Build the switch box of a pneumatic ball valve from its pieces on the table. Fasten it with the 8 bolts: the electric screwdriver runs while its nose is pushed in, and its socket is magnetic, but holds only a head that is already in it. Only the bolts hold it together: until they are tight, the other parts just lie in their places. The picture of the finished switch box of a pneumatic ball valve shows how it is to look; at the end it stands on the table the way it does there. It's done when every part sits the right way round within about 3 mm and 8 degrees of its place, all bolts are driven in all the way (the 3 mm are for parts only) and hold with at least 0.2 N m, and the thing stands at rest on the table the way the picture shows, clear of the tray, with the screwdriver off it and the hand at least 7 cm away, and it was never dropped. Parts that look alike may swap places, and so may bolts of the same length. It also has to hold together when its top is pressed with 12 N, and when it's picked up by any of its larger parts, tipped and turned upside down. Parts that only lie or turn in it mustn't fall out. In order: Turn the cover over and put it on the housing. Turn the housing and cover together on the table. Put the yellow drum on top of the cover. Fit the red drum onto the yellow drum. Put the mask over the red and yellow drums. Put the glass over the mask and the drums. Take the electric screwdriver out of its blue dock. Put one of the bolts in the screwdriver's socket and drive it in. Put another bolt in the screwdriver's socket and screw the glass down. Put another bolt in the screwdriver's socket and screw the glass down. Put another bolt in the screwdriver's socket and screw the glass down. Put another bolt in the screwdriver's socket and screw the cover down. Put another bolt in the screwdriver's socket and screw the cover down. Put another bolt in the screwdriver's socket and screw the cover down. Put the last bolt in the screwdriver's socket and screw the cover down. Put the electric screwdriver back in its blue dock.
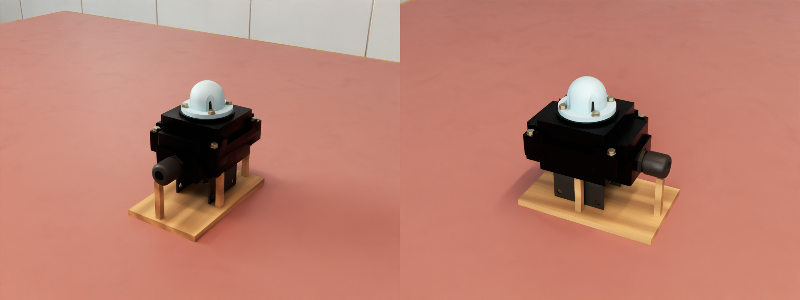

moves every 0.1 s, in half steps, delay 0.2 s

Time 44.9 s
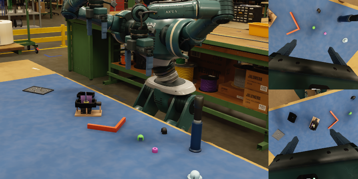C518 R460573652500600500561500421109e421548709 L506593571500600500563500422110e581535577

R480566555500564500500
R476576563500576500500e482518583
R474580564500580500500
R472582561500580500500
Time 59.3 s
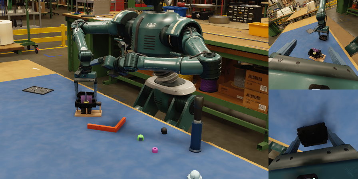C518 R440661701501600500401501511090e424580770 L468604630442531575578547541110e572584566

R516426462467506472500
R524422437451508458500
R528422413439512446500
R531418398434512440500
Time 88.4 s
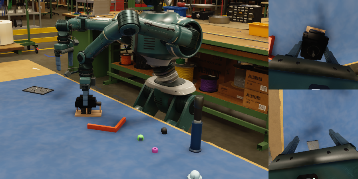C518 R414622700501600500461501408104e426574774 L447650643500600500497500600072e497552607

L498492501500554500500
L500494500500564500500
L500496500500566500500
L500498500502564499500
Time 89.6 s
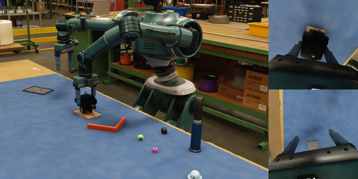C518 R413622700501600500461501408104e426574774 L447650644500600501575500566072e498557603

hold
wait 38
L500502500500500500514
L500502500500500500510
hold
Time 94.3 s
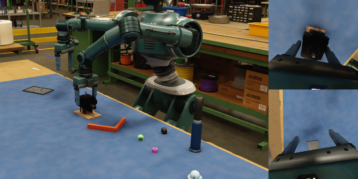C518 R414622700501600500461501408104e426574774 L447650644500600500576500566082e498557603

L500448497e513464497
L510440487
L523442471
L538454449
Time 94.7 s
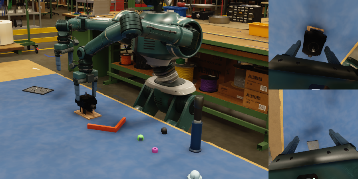C518 R414622700501600500461501408104e426574774 L447643644500600501576500566082e499553602

L552466430500500500460
L561480420500500500460
L565490417500500500460
L565502417499500498466e574488446
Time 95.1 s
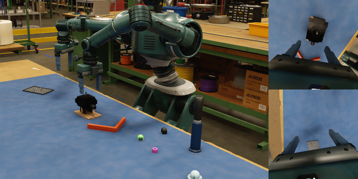C518 R414622700501600500461500408104e426574774 L454633634500600501576500566079e509545593

L566508416
L568508415
L572506414
L571504412e602530449
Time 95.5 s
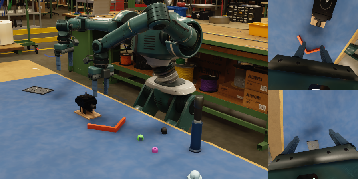C518 R414622700501600500461500408104e426574774 L468633616499600500575500566043e526543581

L569506417e606550451
L571510415
L569510417e604546473
L566510416
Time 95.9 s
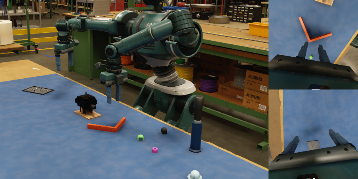C518 R414622700501600500461501408104e426574774 L483634598500600500576500566036e547549570

L568516412e596546492
L566520413
L566522416
L563522419
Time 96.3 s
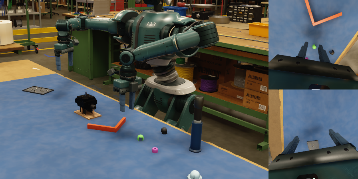C518 R414622700501600500461500408104e426573774 L498636580500600500576500565036e569558566

L566526422e564534513
L564534423
L562540424
L548546438
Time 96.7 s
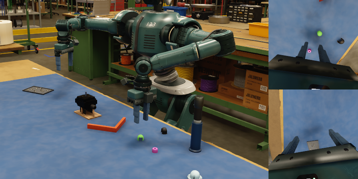C518 R414622700501600500461501408104e426573774 L512641563500600501576500565036e584565568

L533548455
L517538476
L508526491
L502512499500500500500
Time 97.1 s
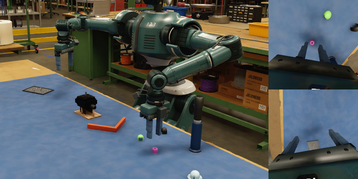C518 R414622700501600500461500408104e426573774 L522651550500600501576500566036e590569570

L500504500
hold
hold
hold
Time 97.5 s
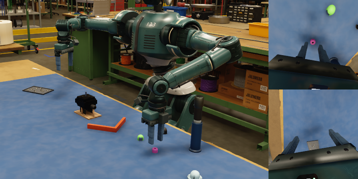C518 R414622700501600500461501408104e426573774 L523654549500600501575500566036e590570570

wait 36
L500502500
L500508500
L500516497
L500530497
L499540498
L498536501499500498500e489516496
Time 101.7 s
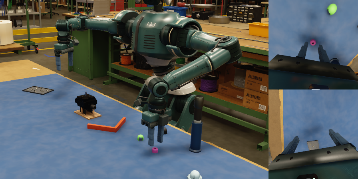C518 R414622700501600500461501408104e426573774 L523657548500600501575500566036e589570569

L500524500
L500512500
L500504500500500500464
L500502500
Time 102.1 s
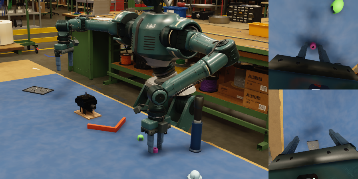C518 R414622700501600500461501408104e426574774 L523663548501600500575499566036e587573569

hold
hold
hold
hold
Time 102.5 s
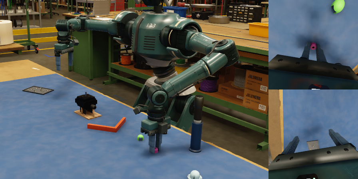C518 R414622700501600500461501408104e426574773 L523664548501600500575499566021e586573569

L500496500
L498482501
L495466507500496500500
L487450518500484500500
L475440536500470500500
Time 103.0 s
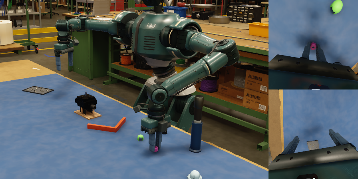C518 R414622700501600500461501408104e426574773 L523661548501600500575499566021e587573569

L457440552500456500500
L444448565500448500500
L436452577500444500500
L431458583500442500500
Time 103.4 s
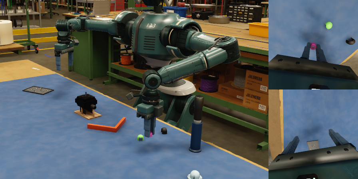C518 R414622700501600500461501408104e426574773 L516649557501600500557500582021e588570569

L431464586501442502500
L434472584501442502500
L434476587501442502500e418478491
Re500494500 L432476588502442499500
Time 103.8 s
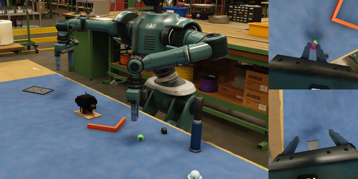C518 R414622700501600500461501408104e426574773 L502641574500600500519500598021e577567566

L432478588500442500500e406478504
L434480587500442500500
L432476585501442502500
L434480587501442502500
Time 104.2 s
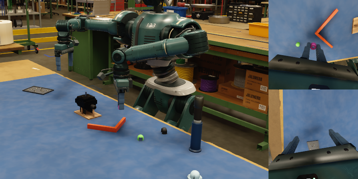C518 R414623700501600500461501408104e426574773 L488636592501600500477500597021e558563565

L429484588500442500500
L426486590500442500500
L423486590501442502500e398484549
L426488587501444502500
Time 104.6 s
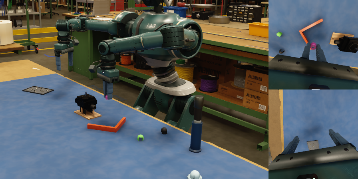C518 R414622700501600500461501408104e426574773 L474632610501600500439501579021e537560570

L429492588501444502500
L433500589500442500500
L441510583500446500500
L451524573500452503500
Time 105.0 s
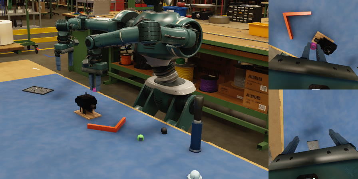C518 R414622700501600500461501408104e426573773 L459630629501600500412501548021e516558582

L465534549500464503500
L478536528501478502500
L489526509500490500500
L496516501
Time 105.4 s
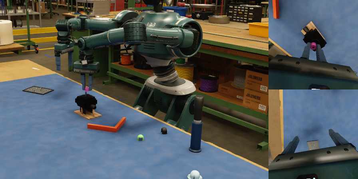C518 R414622700501600500461501408104e426573774 L450635643500600500402501519021e503561594

hold
hold
hold
hold
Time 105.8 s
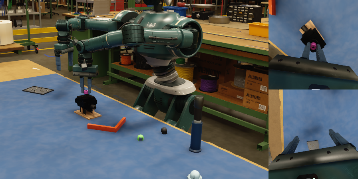C518 R414622700501600500461501408104e426573774 L449638644501600500401501516021e501563596

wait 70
L500502500
L498502501501500502500
L497502503
L497502503501498502500
L497504500
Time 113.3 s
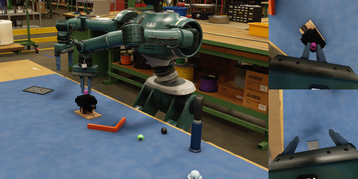C518 R414622700501600500461501408104e426573774 L448638644500600500401500516021e501563596

L499504498
L499506498
L500508500
L498510501
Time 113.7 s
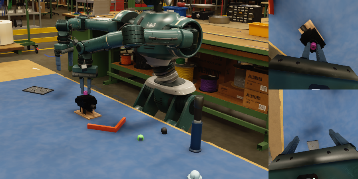C518 R414622700501600500461501408104e426573774 L448639644499600501401499515021e501563596

L497514500
L497510500
L500500500
hold
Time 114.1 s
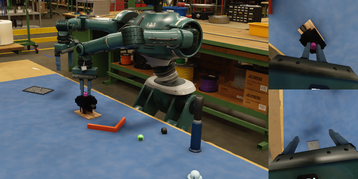C518 R414622700501600500461501408104e426573774 L448641644500600501401500515021e501565596

hold
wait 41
L499500498500500500515
L497500500500500500510
hold
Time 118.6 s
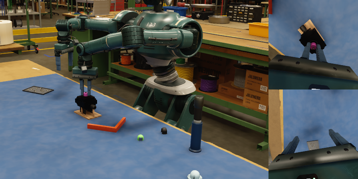C518 R414622700501600500461501408104e426573774 L448641644500600501401499515021e501565596

hold
hold
L500492500
L502480499
L505464493
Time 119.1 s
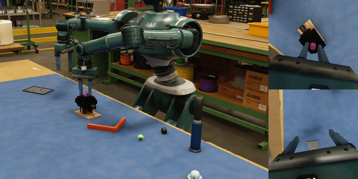C518 R414622700501600500461501408104e426573774 L448641644500600501401499515031e501565596

L513452484
L530454463500498500500
L549460443500496500509
L563474429
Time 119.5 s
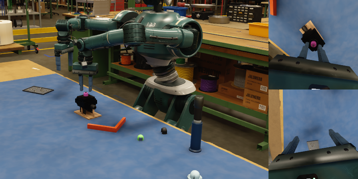C518 R414622700501600500461501408104e426573774 L449634642499600501401499515031e503561594

L571488422500496497500
L576500422500496497500
L577508420500496500500
L578512422500496500500
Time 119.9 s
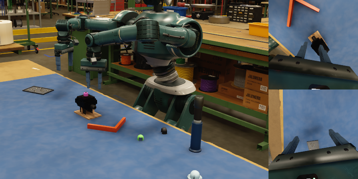C518 R414622700501600500461500408104e426573774 L461628628499600501401499513040e517556582

L580514423499496498500
L577514423499496498500e598504465
L574518423499496498500
L572520424500496500500
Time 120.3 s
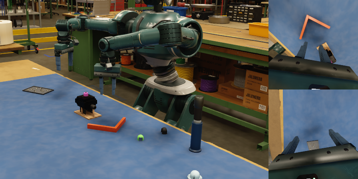C518 R414622700501600500461500408104e426573774 L478630612499600501400499510040e537558570

L572526424500496500500
L571530422499496498500
L570536421499496498500
L564540423499496498500e582520506
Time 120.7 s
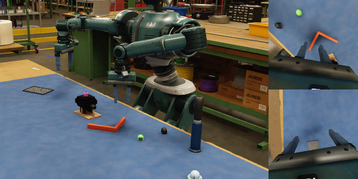C518 R414622700501600500461501408104e426573774 L493634596499600501400499507040e559561566

Re500502500 L559544430499496498500
L546548445500496500500
L534552462
L519544482499498498500
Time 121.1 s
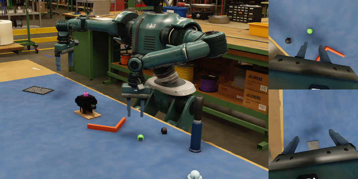C518 R414622700501600500461501408104e426574774 L507643580500600501400500504040e577565566

L507526492
L499512498
L500504500
hold
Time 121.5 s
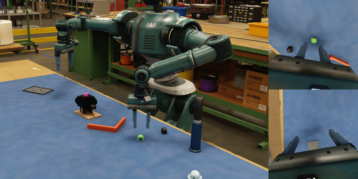C518 R414622700501600500461501408104e426573774 L512652574500600500400500503040e580568567

hold
hold
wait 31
L500506500500498500500
L499514498500496500500
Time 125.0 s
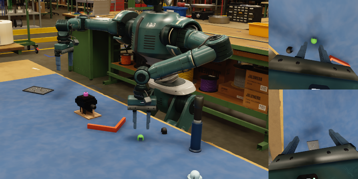C518 R414622700501600500461501408104e426573774 L512652574500600500400500502040e580568567

L499526498500494500500
L497538500501492502500
L497540500501492502500
L496536498
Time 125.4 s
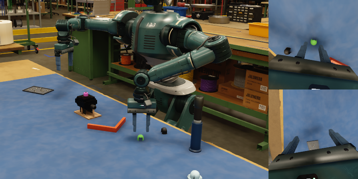C518 R414622700501600500461501408104e426573774 L512656574500600500400500499040e579569567

L499526498
L500518500499500498460
L499508498
hold
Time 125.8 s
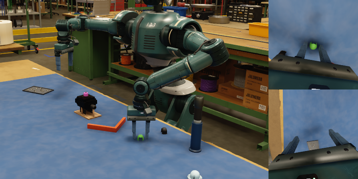C518 R414622700501600500461501408104e426573774 L511663574499600501400499496039e576572566

hold
hold
L501496502
L500490500
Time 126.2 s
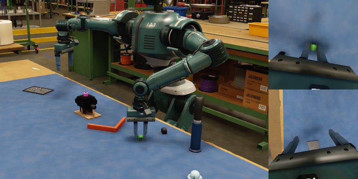C518 R414622700501600500461501408104e426573774 L511664574500600500400500496024e575572566

L495472504501506502500
L490454510501516502500
L476440524500536500500
L460436543499554498500
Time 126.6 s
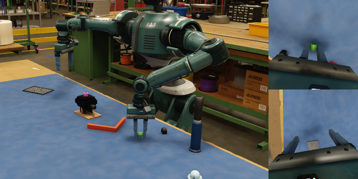C518 R414622700501600500461501408104e426573774 L511660575499600501400499499024e576572566

L443436556500568500500e442468495
L436442564500576500500
L431450571500578500500
L428460576500576500500
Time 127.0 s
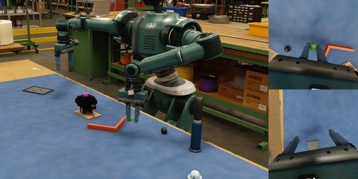C518 R414622700501600500461501408104e426574774 L501646584500600501408499540024e571567565

L425468583500576500500
L427472584502578499500
L426472587503578500500e396480527
L427474584501576502500
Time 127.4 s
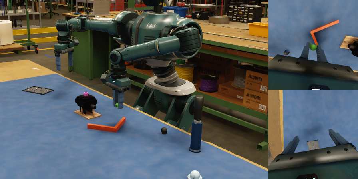C518 R414622700501600500461501408104e426574773 L485638600500600500445500583024e551562566

L425474583501578502500
L426476577500578500500
L426476577500578500500
L430482579501578502500
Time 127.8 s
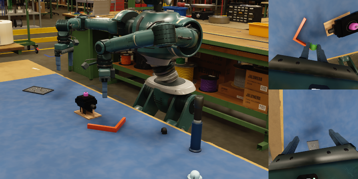C518 R414622700501600500461501408104e426573774 L469632618501600501499499600024e530558573

L430496582501578502500
L430512579501576502500
L442524565500562500500
L463532543500544500500
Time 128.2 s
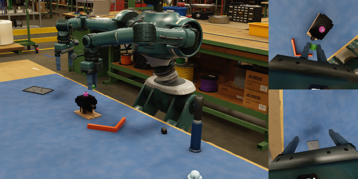C518 R414622700501600500461501408104e426573774 L454630635502600501553498585024e511560585

L480530523501528502500
L492520506
L497510500
L499504498
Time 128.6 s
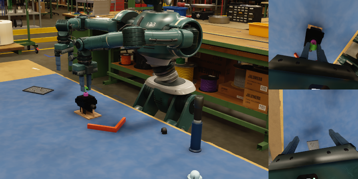C518 R414622700501600500461501408104e426573774 L447636644502600501575498566024e502565595

hold
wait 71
L503502500
L503506500498500501500
L503508500
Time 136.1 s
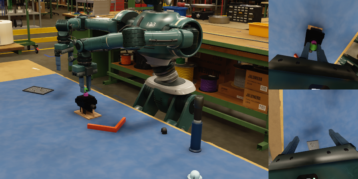C518 R414622700501600500461501408104e426573774 L446637644502600501575498566024e501566595

L501508502
L500506503
L500506503
L498508501
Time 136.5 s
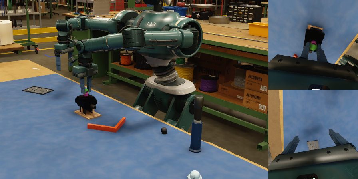C518 R414622700501600500461501408104e426573774 L447638644501600500575499566024e502566595

L498512501
L500512500
L501512502
L500500500
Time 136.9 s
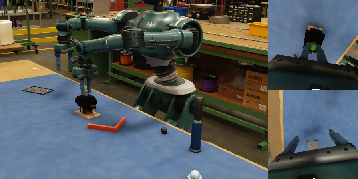C518 R414622700501600500461501408104e426573774 L447640644501600500575499566024e501567595

hold
hold
hold
hold
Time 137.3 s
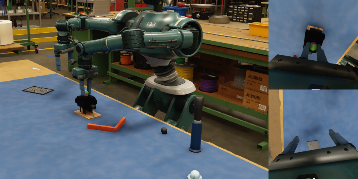C518 R414622700501600500461501408104e426573774 L447640644501600500575499566024e501567595

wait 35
L500500500503500500500
L500498497507504499500
L500498497507502499500
L500500500503496497500
L500500503497492497500
